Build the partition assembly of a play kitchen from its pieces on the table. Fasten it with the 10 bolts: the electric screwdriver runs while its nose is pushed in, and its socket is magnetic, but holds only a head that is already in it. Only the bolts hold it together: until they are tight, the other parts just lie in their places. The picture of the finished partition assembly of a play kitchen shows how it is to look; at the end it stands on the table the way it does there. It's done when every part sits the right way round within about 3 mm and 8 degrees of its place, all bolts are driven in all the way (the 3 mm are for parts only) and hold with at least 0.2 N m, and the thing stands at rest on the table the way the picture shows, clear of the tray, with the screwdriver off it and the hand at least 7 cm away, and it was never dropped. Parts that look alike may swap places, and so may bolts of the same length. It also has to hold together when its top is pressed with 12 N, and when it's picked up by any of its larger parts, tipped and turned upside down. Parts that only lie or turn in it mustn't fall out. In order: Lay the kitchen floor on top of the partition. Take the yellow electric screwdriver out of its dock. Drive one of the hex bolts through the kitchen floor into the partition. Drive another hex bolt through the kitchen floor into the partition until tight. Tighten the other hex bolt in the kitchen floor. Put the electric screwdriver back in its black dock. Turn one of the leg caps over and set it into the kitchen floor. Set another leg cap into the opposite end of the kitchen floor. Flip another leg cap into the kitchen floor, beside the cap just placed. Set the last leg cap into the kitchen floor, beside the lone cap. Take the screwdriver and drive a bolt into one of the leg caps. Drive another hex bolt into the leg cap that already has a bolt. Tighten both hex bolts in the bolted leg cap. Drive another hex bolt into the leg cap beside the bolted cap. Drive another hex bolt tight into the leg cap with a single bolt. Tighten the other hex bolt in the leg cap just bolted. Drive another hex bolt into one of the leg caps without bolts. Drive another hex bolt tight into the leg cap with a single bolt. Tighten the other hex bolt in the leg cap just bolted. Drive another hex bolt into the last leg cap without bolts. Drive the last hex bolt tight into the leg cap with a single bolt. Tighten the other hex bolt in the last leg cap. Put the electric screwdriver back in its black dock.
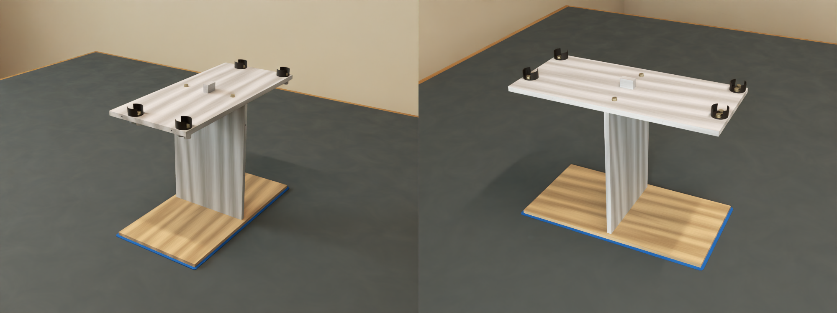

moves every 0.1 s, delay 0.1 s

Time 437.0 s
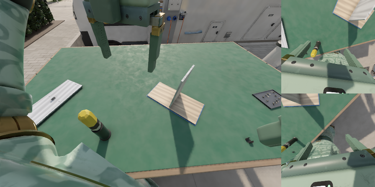C552 R550532252501600499588499453110e613505231 L492535301503600502588498453110e428505324 E527551

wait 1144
R500499499 L500499499
R499497499 L499497499
R499492499e499491495 L499492499e497490495
R499487498 L499487498e495483493
R499482497501500500500e497480489 L499482497e495478491
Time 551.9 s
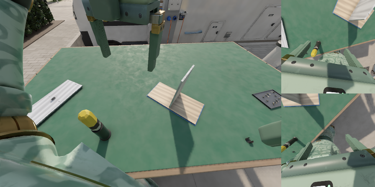C552 R551532253501600499588499453110e613502229 L492534301503600502588498453110e427502322 E527551

R499479498e497477488 L499479498501500500500e495476490
R500476500e496473487 L500475500e495472489
R500471500e495468486 L500471500e494467487
R499468498e494465486 L499468498e494464487
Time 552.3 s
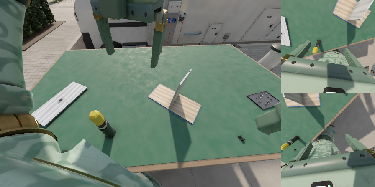C552 R553532256501600500588499453110e614503229 L494534305503600502588499453110e428502323 E527551

R499465498e494462485 L499465498e494462487
R500463499e494459486 L500463500e495459488
R500462500e495457487 L500462500e495457489
R500462500e496455488 L500461500e495455490
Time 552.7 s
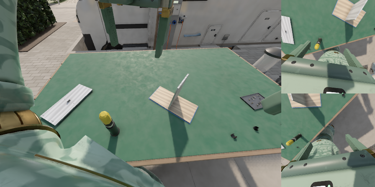C552 R555527261501600500588499453110e613496226 L496529310503600502588499453110e428495320 E527551

R500461500e497453490 L500461500e495453493
R500461500e499452492 L500462500e496452495
R500463500e501452494 L500463500e495452499
R500465500e504452497 L500465500e495452502
